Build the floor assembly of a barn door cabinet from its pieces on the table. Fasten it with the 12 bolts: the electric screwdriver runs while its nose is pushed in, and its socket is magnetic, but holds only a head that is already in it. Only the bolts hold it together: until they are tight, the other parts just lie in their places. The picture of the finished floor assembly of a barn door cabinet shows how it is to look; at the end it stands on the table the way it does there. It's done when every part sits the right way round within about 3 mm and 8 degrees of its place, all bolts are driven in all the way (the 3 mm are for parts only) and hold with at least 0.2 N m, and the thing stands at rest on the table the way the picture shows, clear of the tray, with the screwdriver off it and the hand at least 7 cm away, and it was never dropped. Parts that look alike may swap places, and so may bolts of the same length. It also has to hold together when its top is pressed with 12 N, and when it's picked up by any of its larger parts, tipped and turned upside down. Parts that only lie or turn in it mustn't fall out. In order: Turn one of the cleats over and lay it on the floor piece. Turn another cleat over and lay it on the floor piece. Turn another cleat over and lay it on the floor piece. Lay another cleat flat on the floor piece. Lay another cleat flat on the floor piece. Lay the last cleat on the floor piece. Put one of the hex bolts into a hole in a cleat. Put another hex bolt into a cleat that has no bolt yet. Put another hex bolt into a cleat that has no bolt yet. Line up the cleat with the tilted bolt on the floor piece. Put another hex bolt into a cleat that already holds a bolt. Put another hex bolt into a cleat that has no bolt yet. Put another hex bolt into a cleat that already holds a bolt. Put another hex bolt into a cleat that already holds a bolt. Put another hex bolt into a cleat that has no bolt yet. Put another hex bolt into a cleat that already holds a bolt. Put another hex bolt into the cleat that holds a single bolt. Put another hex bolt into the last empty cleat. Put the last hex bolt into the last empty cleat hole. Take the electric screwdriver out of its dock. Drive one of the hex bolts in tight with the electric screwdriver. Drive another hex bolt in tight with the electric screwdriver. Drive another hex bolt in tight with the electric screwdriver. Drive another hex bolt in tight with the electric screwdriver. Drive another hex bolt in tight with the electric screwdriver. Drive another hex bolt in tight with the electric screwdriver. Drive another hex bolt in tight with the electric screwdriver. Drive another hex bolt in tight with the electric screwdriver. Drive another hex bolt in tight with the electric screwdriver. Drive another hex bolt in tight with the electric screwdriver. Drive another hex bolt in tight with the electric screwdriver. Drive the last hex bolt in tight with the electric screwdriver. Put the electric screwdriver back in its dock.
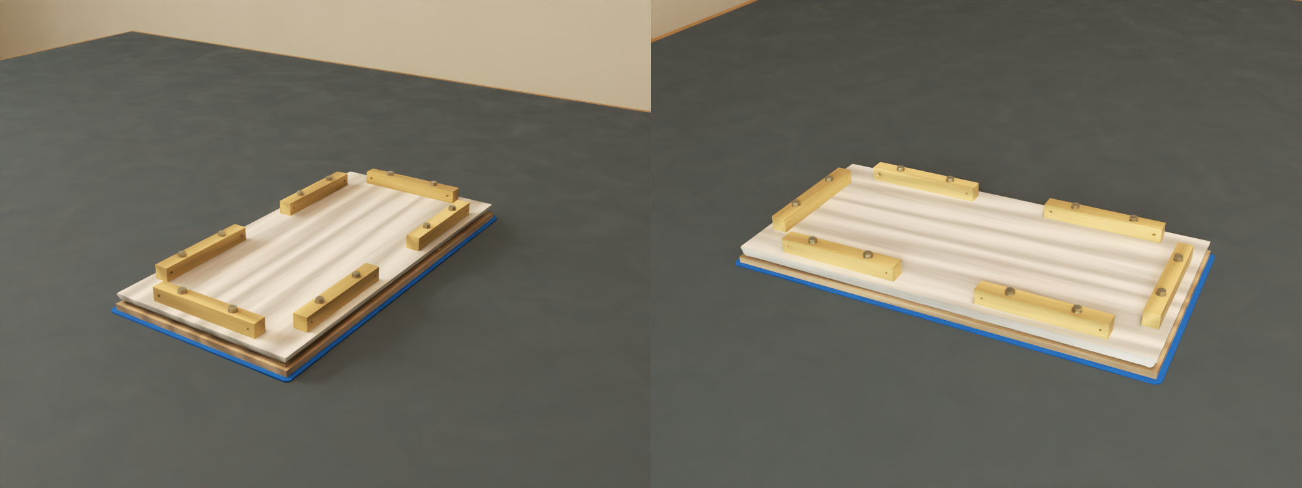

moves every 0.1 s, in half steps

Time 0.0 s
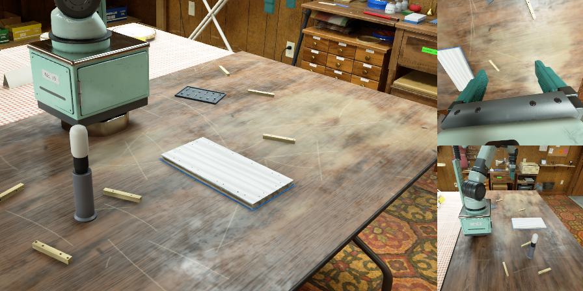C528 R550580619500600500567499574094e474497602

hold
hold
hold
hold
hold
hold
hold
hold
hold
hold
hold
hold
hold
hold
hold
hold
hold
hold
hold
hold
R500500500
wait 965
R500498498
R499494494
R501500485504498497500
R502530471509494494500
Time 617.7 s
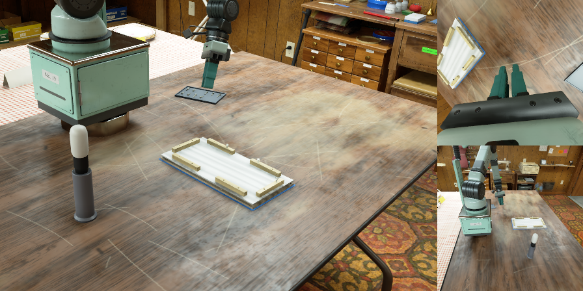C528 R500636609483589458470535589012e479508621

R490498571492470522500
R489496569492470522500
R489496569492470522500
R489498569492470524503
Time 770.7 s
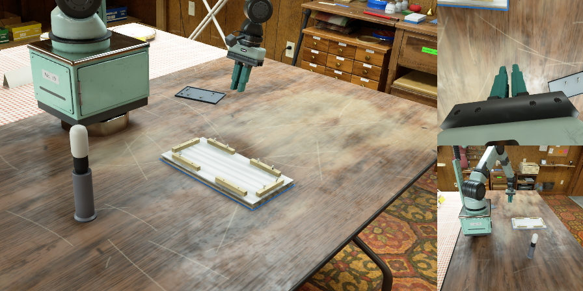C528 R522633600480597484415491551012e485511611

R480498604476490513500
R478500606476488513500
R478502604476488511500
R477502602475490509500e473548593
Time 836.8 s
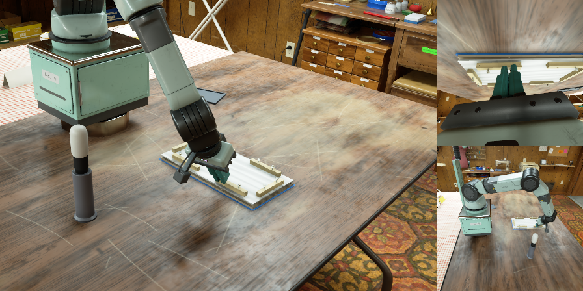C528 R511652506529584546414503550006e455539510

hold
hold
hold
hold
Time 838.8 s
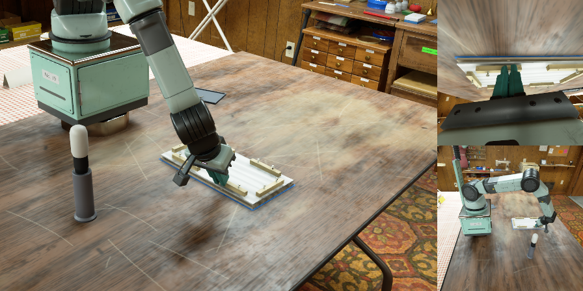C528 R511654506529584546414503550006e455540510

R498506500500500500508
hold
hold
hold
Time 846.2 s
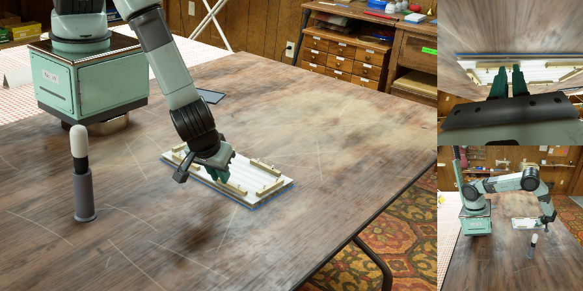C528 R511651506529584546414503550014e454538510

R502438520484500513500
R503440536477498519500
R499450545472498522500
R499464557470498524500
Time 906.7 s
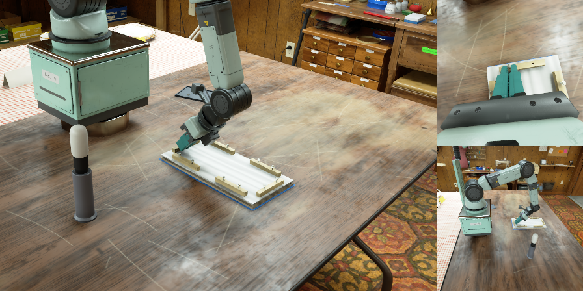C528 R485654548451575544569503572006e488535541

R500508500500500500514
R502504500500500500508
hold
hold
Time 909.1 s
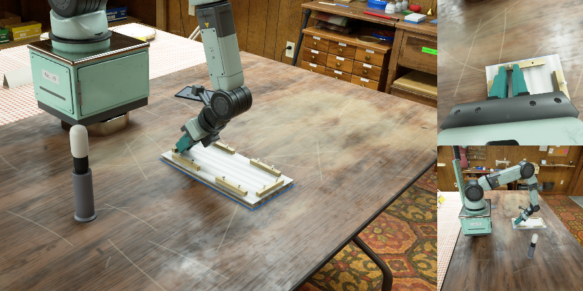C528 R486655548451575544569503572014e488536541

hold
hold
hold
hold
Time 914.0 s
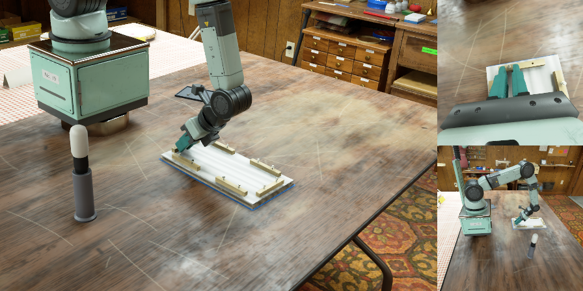C528 R485654548451575544569503572014e488536541

R504452509502500498500
R513440526503498495500
R526440548505494493500
R539450574508490488500e498452543
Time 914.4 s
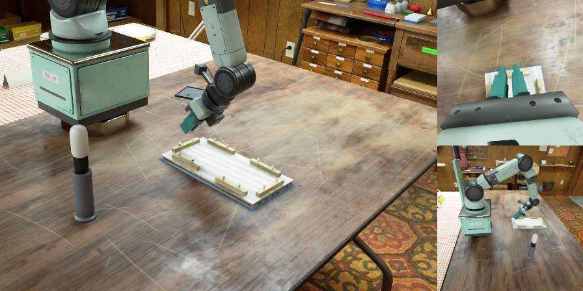C528 R488644554453576544568499573014e485526545

R544466591511486482500
R548482599514484477500
R548494597516484477500
R543496593515482475500
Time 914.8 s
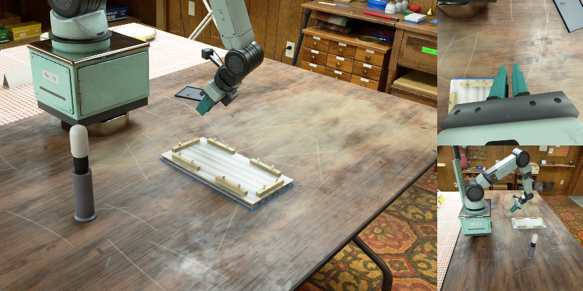C528 R499639576460579547557481580014e486520552

R536498591515480471503
R528498590514478469500
R519500584513480471500
R512498583513478471495
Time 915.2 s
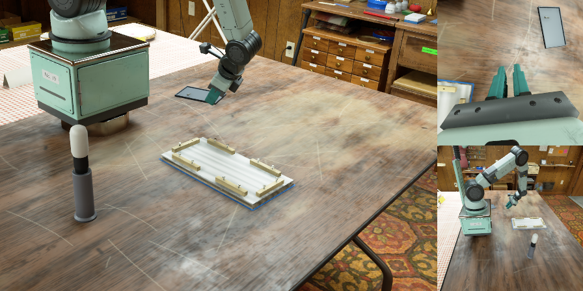C528 R504639594470582549538463585017e486518556

R507498578512478469500
R502494573512478469500
R495494570510480469497
R493494567508480470500
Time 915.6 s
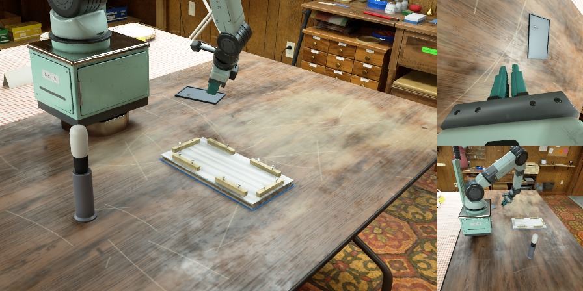C528 R504638608478583551517452586012e486517556

R490496561508478470500
R489498557508476470500
R485498556508478470500
R483498556508478468500
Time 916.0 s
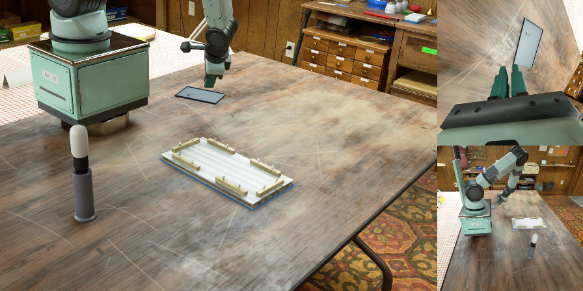C528 R501637621489584553489446583012e486517555

R478498555506478468500
R478500553504478469500
R478500553504478469500
R479500551504478469500
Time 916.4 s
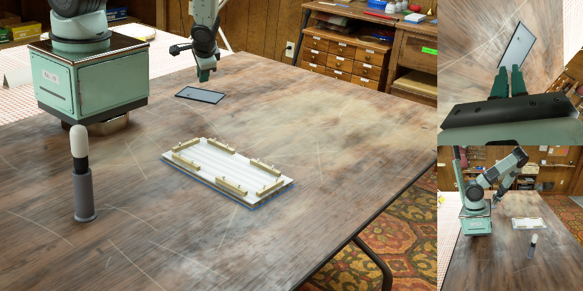C528 R497637632500583555464448578012e487520555

R481502547504478469500
R480506545502478469500
R480508543502478469500
R481508540500478469500
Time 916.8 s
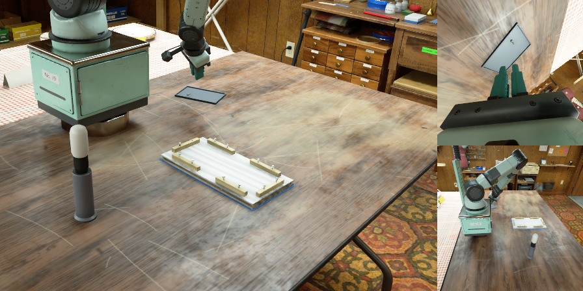C528 R493638640508582557444456571012e491524559

R483510540500478467500
R483514538500478467500
R484518534498480468500
R484524534498480468500e528538551
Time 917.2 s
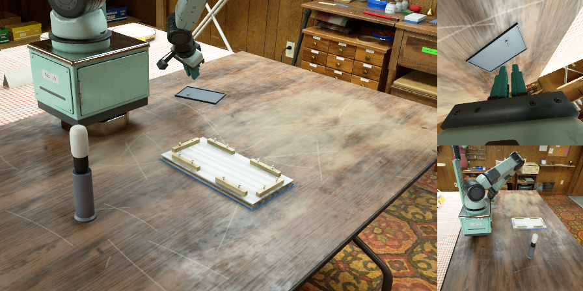C528 R489642649519579558423475559012e497529569

R487528529498480468500
R488532523496480468500
R489534516495482473500
R490540512495486476500
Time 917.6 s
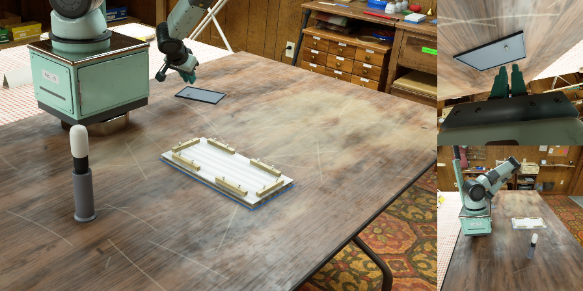C528 R487648654527576560412493548012e502538580

R493542507497490482500
R496538503498494490500
R500528500499498496500
R500514500
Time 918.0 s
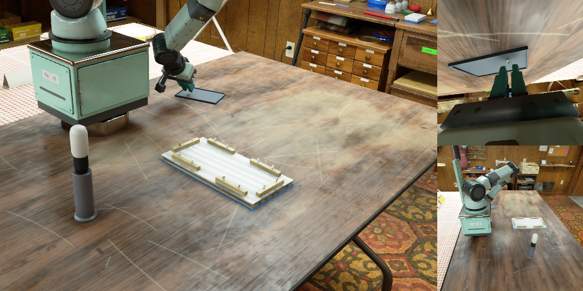C528 R486655654530574560411500545012e505547584

hold
hold
hold
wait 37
R500504500
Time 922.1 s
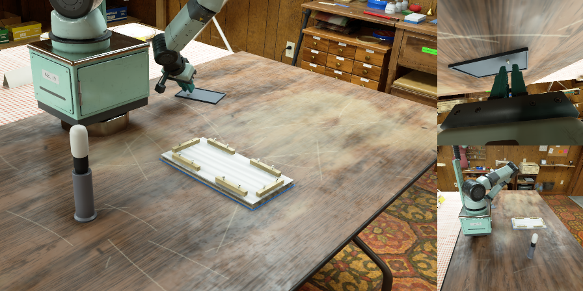C528 R486656654530574560411500545012e505547584

R500512500
R500516498
R502514498
R502508498
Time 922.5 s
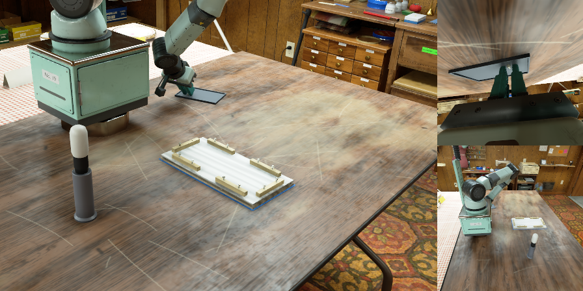C528 R486658654530574560411500545012e506550584

hold
hold
R500500500500500500489
hold
hold
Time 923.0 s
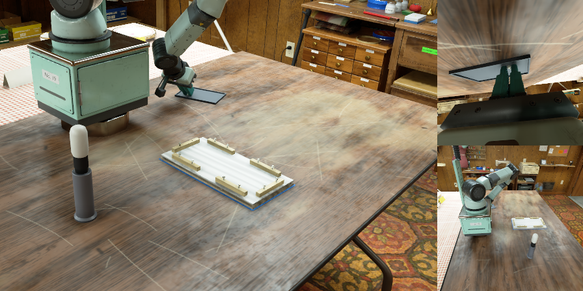C528 R486659654530574560411500545007e506551584

hold
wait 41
R500490500
R502470498500500502500
R503454495500504508500
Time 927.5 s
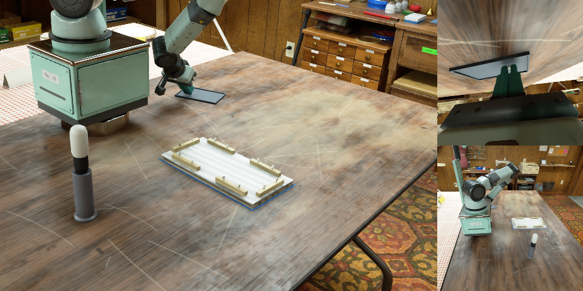C528 R486657654530574560411500545006e505548584

R503450493500506518500
R506452489499510527500
R511454482500512533500
R513456475499512537500
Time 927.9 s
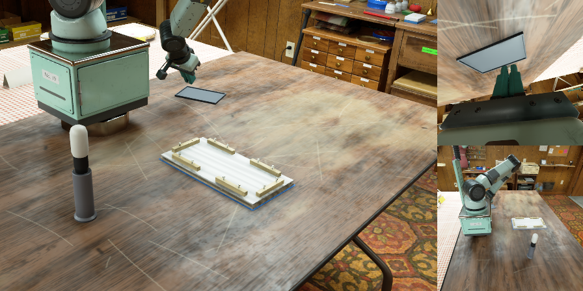C528 R488646651521579558415485551006e500533577

R516462468499514537500
R517468464497514537500
R519476460497516535500
R522482455497516535500
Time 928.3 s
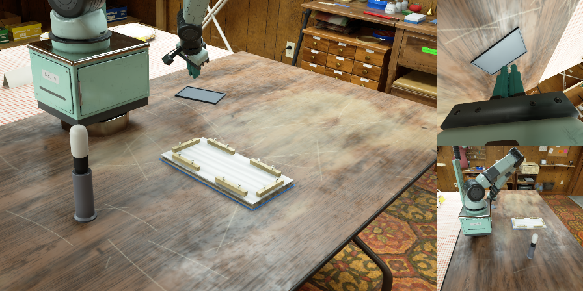C528 R490640645507583556426467558006e493522567

R523490453495516536500
R525494450495518536500
R522496449494518534500
R520498447492518532500
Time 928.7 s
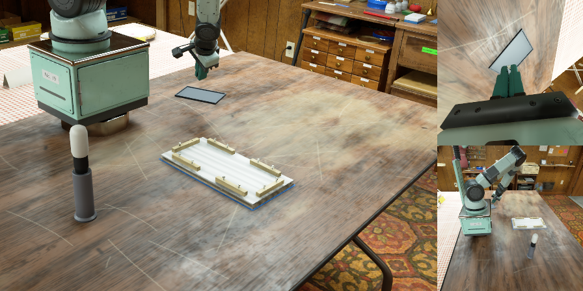C528 R496637634491585553447451569006e489519561

R520500447492518532500
R519502443490520533500
R519504441490520533500e502496508
R519504441490520533500
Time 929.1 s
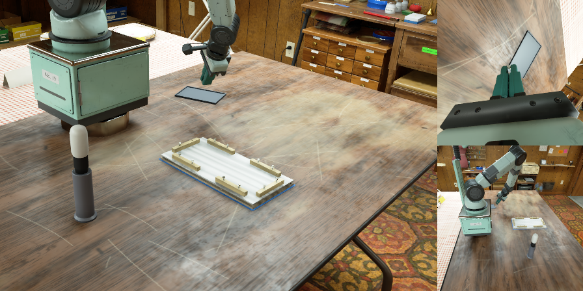C528 R500638622478584549469446578006e488517561

R519506441490520531500
R517508440488522531500
R510508437487522529500
R506506436487522529500
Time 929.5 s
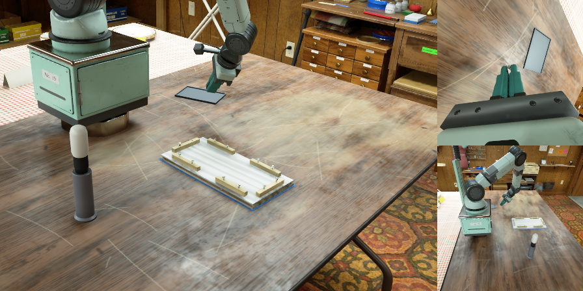C528 R503639611468582547491448585006e489519561

R503506434485522527500
R501506433485524527500
R495508432485524527500
R491508433485524525500
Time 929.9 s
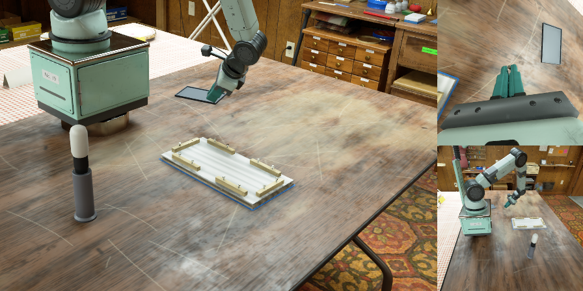C528 R504640596459579545518458589006e490521560

R486508431483524526500
R484506432482526524500
R483508432484526523500
R482508430484528522500
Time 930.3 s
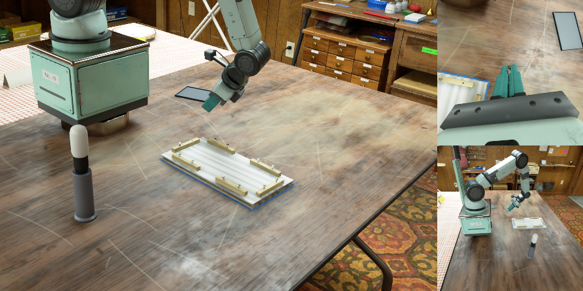C528 R501641583454577544539472588006e490524557

R480508429484528522500
R479510427483528520500
R478514431483528518500
R477518435485526515500
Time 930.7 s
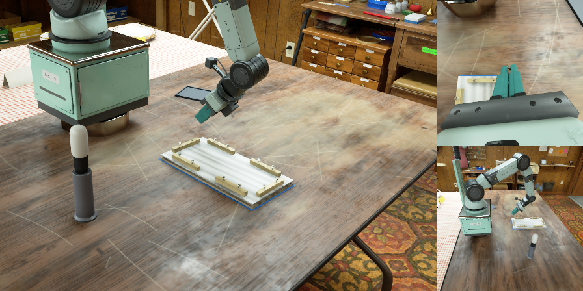C528 R497643568452575545559489580006e490527553

R479526445488520513500
R483532456491514508500
R493536475
R498528490
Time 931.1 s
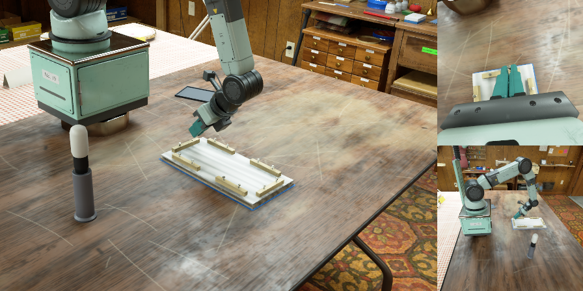C528 R493650557453575546570500572006e490532548

R500516498500500500500
R502504500
hold
hold
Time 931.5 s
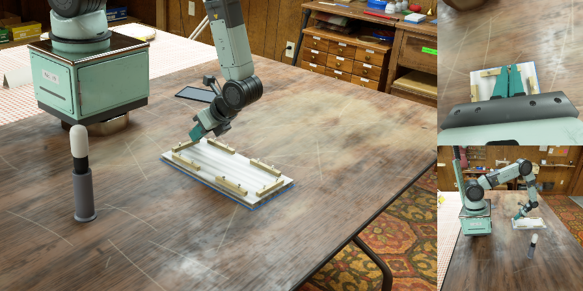C528 R493652557453575546570500572006e491534548

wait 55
R500502500
R500504498
R500504498
R500504500
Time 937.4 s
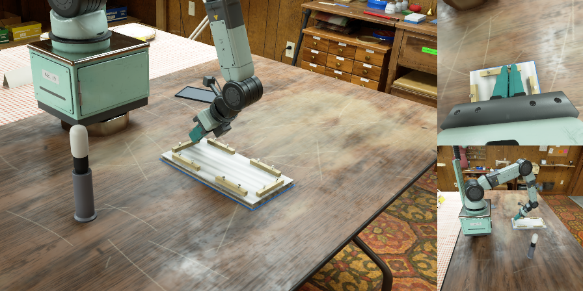C528 R493652557453575546570500572006e491534548

hold
R500502502
R500502500
R498502500
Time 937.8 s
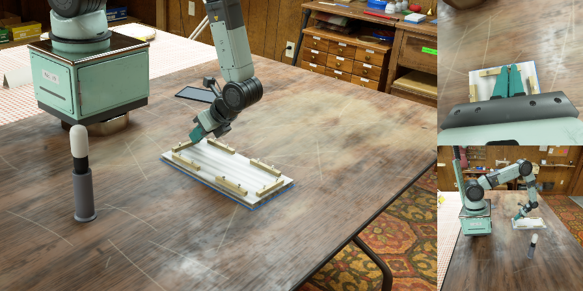C528 R493653557453575546570500572006e491535548

R498502500
R500502500
R502506500
R500510500
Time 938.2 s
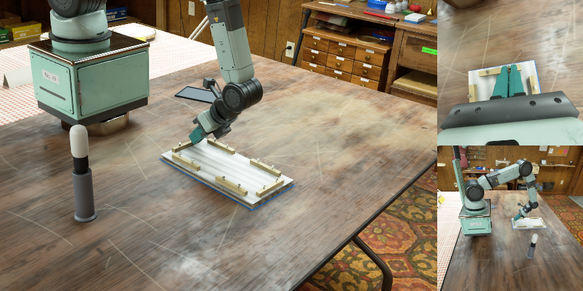C528 R493654557453575546570500572006e491535547

R500510500
R500508498500500500514
R500504498500500500508
R500502500
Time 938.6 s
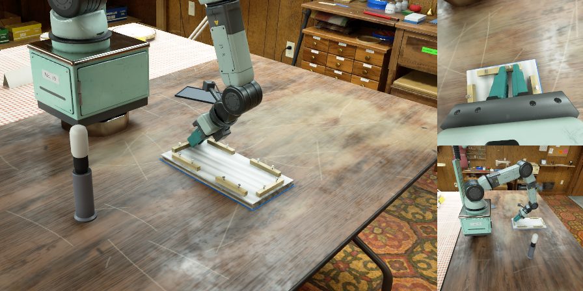C528 R493655557453575546570500572014e492537547

hold
hold
hold
hold
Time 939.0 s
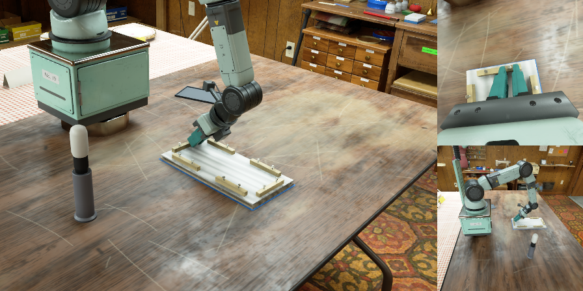C528 R493655557453575546570500572014e492537547

hold
hold
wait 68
R500490500
R500472498
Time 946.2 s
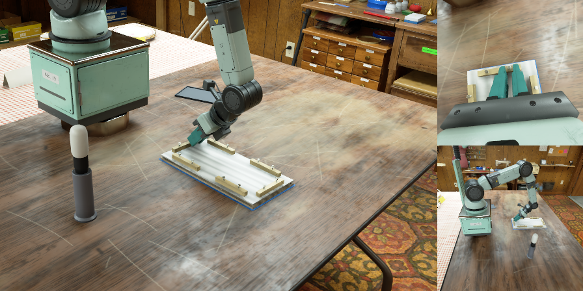C528 R493654557453575546570500572014e492536547

R497452495498502498500
R493434485491506498500
R484422473487508496500
R471418459483512495500
